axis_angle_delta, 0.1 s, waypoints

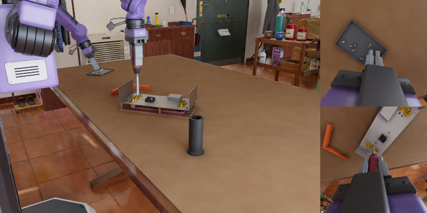R 426 -93 939, 0 0 -100, -4 -100 0, 28. L 443 506 802, 33 -14 -93, -36 -93 1, 7. Base. Camera -7 -1072 1155, 45 82 -35, 88 -48 -2

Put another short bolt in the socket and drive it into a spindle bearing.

right position: 0.1 -0.1 0.1; rotation: -0.02 0.05 1.00 0.6; gripper: 0.0
left position: -0.3 0.6 -0.7; rotation: -0.14 -0.56 -0.82 1.4; gripper: 0.8
base: 0.0 0.0 0.0
